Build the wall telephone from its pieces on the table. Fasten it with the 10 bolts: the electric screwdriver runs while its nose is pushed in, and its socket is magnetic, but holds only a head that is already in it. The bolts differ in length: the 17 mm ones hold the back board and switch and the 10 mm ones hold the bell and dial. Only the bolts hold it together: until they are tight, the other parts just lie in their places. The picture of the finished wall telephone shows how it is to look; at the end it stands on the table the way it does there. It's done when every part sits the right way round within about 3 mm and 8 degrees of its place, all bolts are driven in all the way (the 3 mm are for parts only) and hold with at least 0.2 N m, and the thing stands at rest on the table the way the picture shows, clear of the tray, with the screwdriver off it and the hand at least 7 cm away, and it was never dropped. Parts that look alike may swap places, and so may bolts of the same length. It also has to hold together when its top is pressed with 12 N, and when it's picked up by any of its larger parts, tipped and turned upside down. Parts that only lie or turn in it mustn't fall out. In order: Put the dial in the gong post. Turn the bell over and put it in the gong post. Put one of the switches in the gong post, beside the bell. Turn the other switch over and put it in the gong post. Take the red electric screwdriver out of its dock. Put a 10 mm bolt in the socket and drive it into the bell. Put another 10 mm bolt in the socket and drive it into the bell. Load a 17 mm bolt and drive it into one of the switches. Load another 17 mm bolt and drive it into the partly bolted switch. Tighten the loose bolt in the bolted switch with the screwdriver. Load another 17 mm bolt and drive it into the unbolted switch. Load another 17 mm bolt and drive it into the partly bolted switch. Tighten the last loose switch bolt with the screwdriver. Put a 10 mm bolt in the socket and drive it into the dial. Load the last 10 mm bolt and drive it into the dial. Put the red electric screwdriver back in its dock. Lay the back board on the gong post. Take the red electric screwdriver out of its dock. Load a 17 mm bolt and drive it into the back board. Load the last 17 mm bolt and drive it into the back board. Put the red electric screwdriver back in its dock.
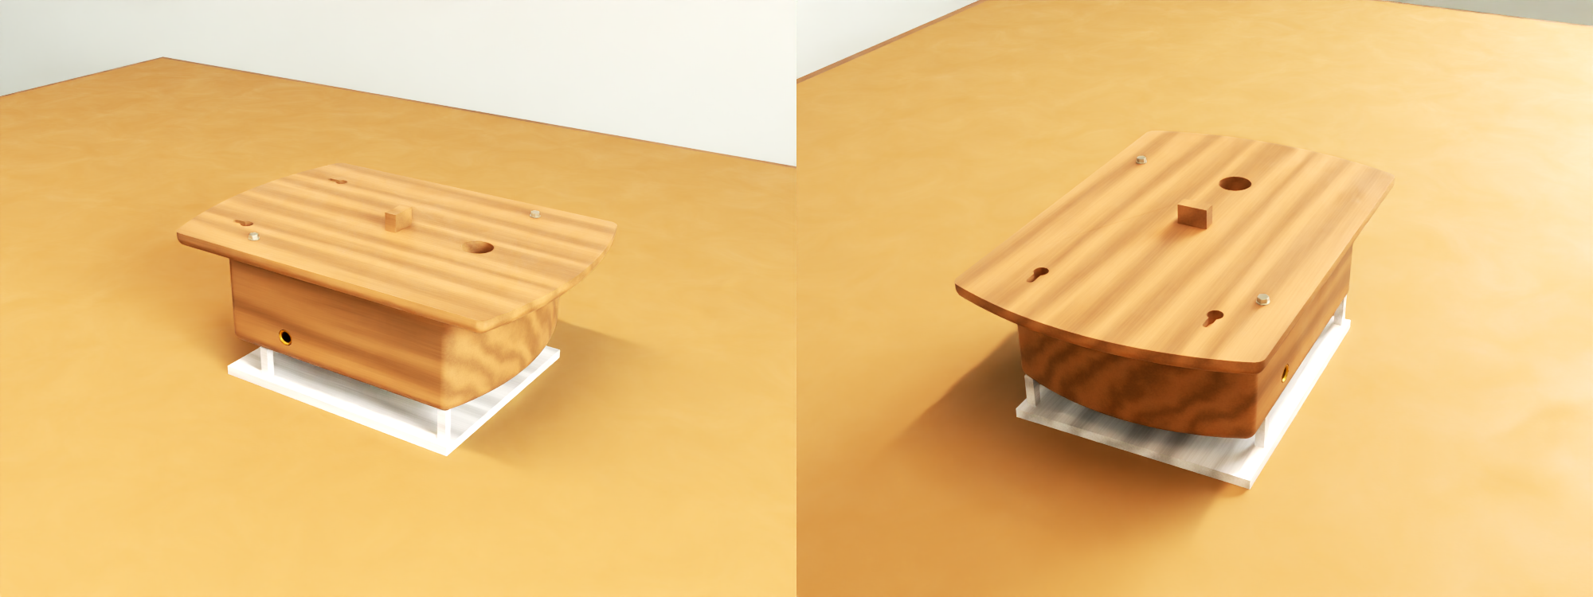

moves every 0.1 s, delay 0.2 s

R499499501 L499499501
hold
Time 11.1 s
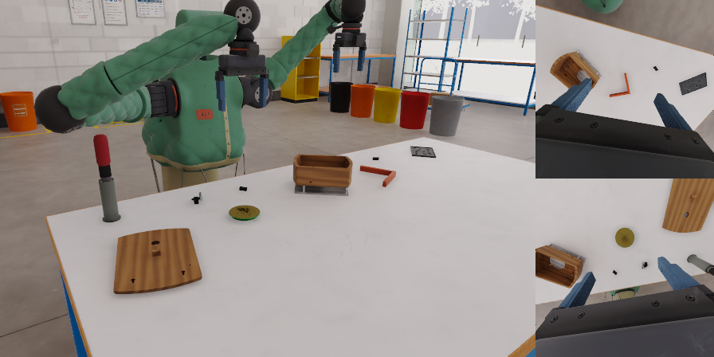C522 R481552497500600501417500444110e369552489 L571539612499600500582500557110e575480738

L498498500
L498498500
R498498500
hold
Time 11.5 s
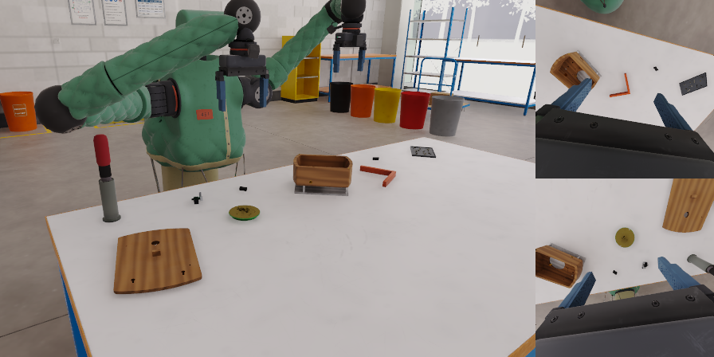C522 R481552497500600501417500444110e369552489 L571539612499600501582500557110e575480738

hold
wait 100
R499497501 L499496501
R499493501 L499492501e501492493
R499487500e502490499 L498487501e502485493
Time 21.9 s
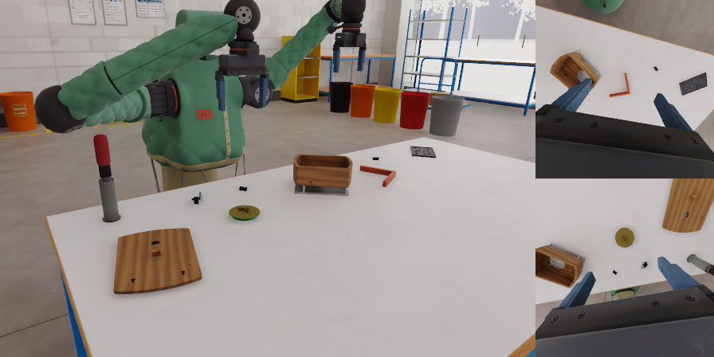C522 R481552497500600501417500444110e369552489 L571539612499600501582500557110e575480738

R498481500e502484499 L498482501e502479493
R498478501e502481499 L498477501e502476492
R498474501e503477499 L498473500e502472492
R499470500e503473499 L499470500e502468492
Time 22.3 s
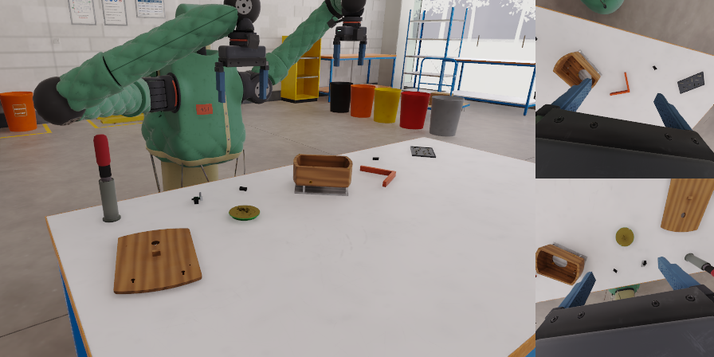C522 R481545497500600501417500444110e369546489 L571532612499600501582500557110e575475738

R499467500e503470499 L499467500e503465493
R499465501e503468499 L499464501e505461493
R498464501e503467498 L499463501e507457493
R498463500e503467497 L498463501e510455493
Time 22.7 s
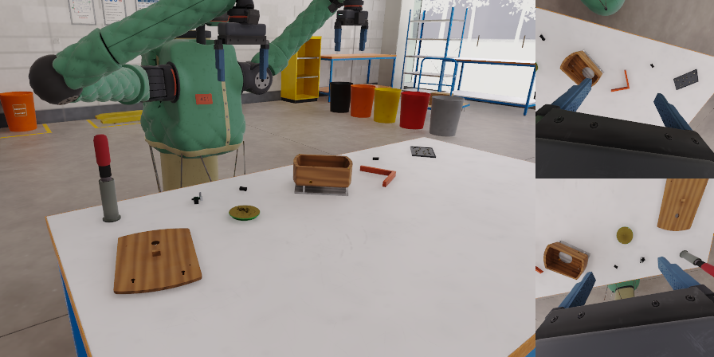C522 R481532497499600501417500444110e369534490 L571519612499600501583500557110e573463738

R499464500e503467496 L498464501e513452493
R499466501e503468496 L499466501e515450493
R498468501e502471495 L499468501e518450493
R498472500e502474494 L498472501e520452493
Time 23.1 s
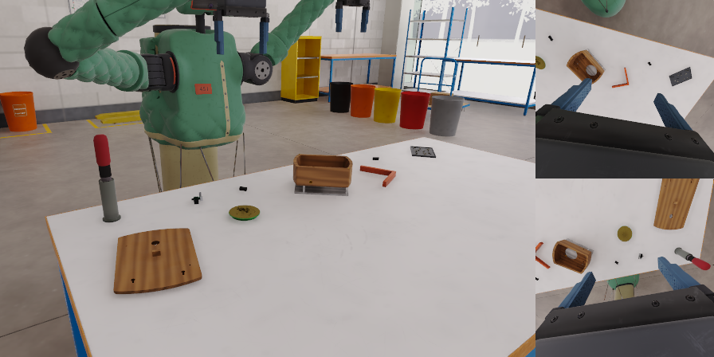C522 R481517497500600501417500444110e369518490 L571503612499600501582500557110e571451738

R499476500e503478493 L498476501e521454494
R499481501e503483493 L499481501e522459494
R498486501e503489493 L499486502e522465494
R498491500e503494494 L499491502e521472494
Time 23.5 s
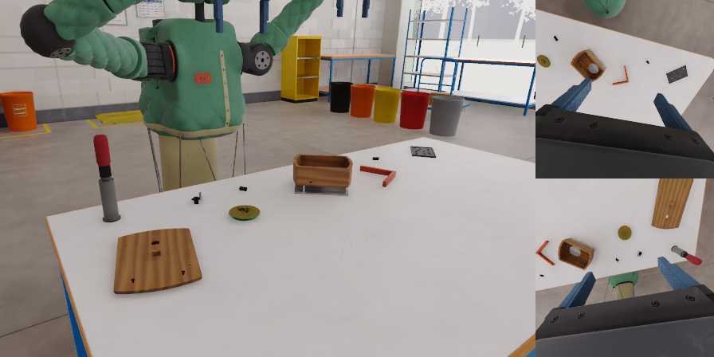C522 R481505497500600501417500444110e369506491 L571492612499600501582500557110e570439738

Le518479493
Re503501496 L498498501e514485493
hold
hold
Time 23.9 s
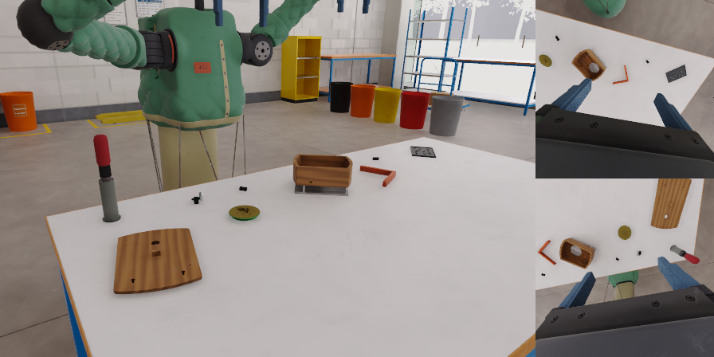C522 R481503497500600501417500444110e369502490 L571489612499600501582500557110e573433738

hold
hold
hold
hold
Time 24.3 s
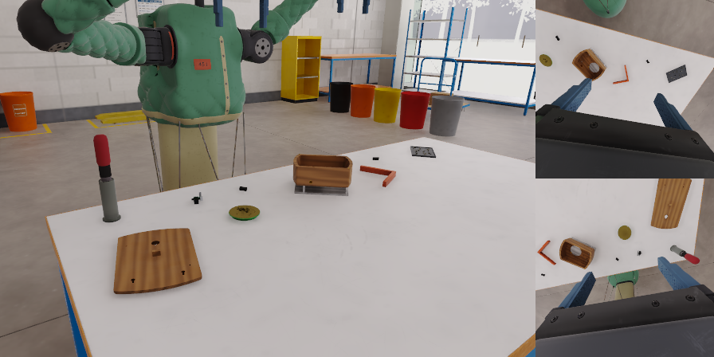C522 R481503497500600501417500444110e369503489 L571490612499600501582500557110e575431738

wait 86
R499499501
R499503501500502500500
R498508501500505500460e497498500
R498518500500511500460e490492502
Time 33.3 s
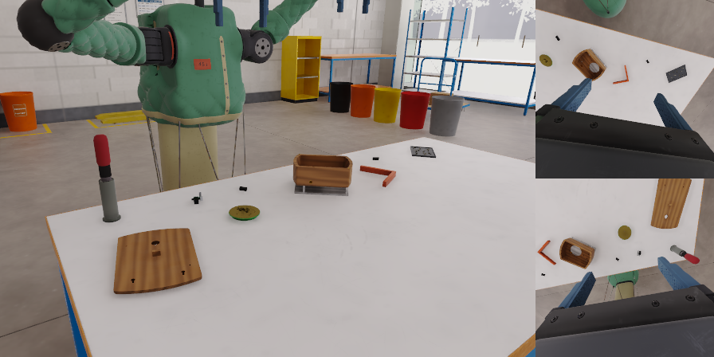C522 R481503497500600501417500444110e369503489 L571489612499600501582500557110e574431738

R498527500500518499460e485487504
R498538500500523499460e483485505
R498544500500526499460e485486504
R498549500500527500500
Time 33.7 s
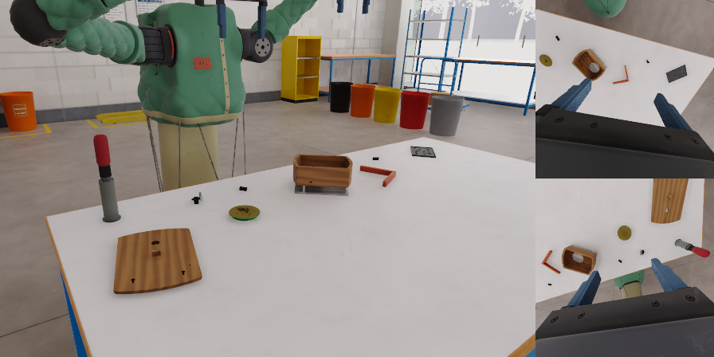C522 R481511497499600501409500459079e364499490 L571490612499600501582500557110e575431738

R499550500500527500500e497515499
R499551499500526499500
R499549499500525499500
R499548501500523500500e501519497
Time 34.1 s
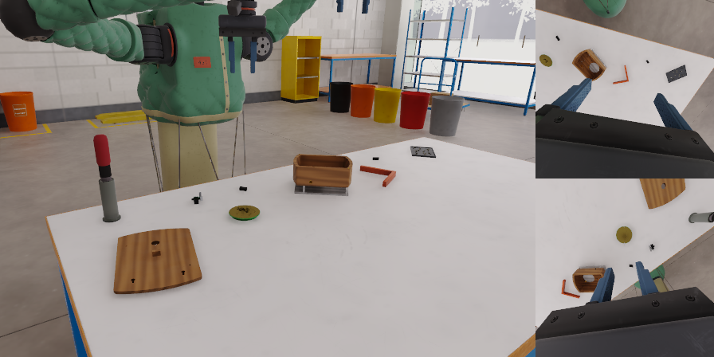C522 R481533497500600501400500498039e358498491 L571490612499600501582500557110e575431738

R499550502500522500500
R499550502499521500500
R499550501499520500500
R500550500500519499500e504522498
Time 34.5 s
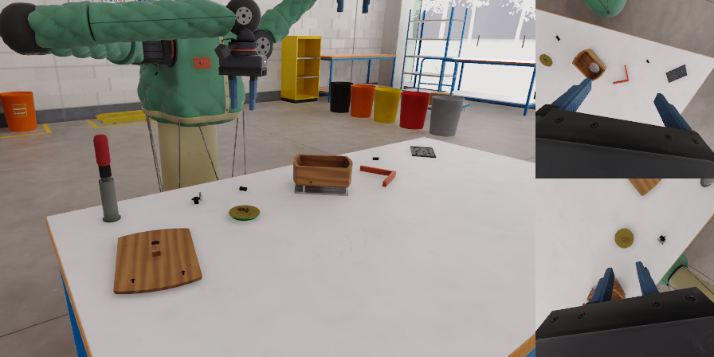C522 R482555497500600501406500534039e357507491 L571489612499600501582500557110e575430738

R500548500500518499500 Le502499492
R499548501500517500500e505522499
R499550501500516500500 Le500502492
R500546500499515499500e507520499
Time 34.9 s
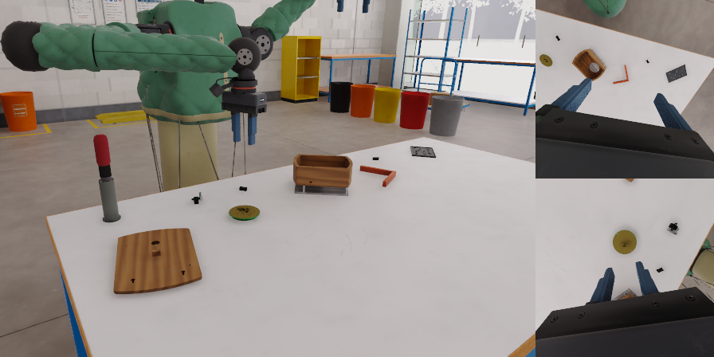C522 R482577498500600500420500560039e357516490 L571489612499600501582500557110e575430738

R498551502500514500500 Le501502492
R499542500499511499500e506527501
R499540501500508499500
R498536501500505500500
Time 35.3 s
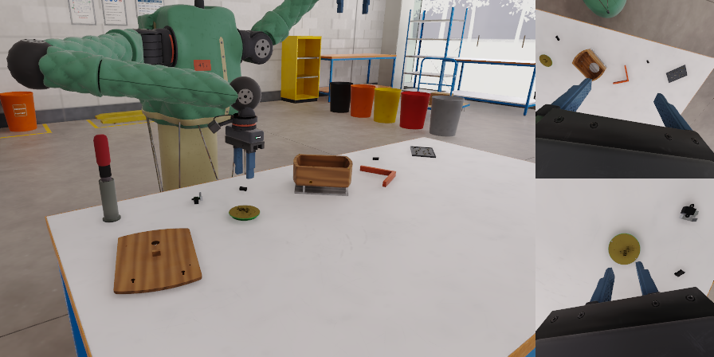C522 R483600498500600500436500577039e358525490 L571489612499600501582500557110e575432738

R499524500
R498516500
R498509501500501499500
R499503500
